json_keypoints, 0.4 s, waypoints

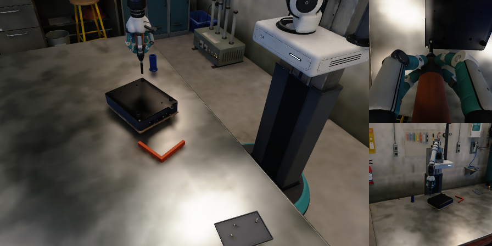R 557 -374 229, 0 -2 -100, 83 -56 1, 31, tips 0 -22 146, 22 -6 146, 14 20 146, -13 20 147, -21 -6 146. Base. Camera 874 729 773, -34 -68 -65, -90 43 2
{"arm": {"points": [556.4, -372.0, 348.5, 536.0, -359.9, 228.2, 577.7, -388.4, 228.9], "thumb": [0.0, -22.1, 146.2], "index": [22.2, -6.0, 146.0], "middle": [13.9, 19.7, 145.9], "ring": [-13.2, 19.7, 146.5], "little": [-21.4, -6.1, 146.3]}, "base": [0.0, 0.0, 0.000]}

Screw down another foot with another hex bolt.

{"arm": {"points": [555.5, -326.7, 348.3, 542.0, -318.9, 228.0, 571.3, -338.9, 228.7], "thumb": [-2.0, -3.1, 135.9], "index": [-5.0, 7.7, 126.9], "middle": [-6.3, -6.2, 125.8], "ring": [9.4, -6.9, 122.6], "little": [8.5, 4.2, 125.2]}, "base": [0.0, -0.1, -0.001]}
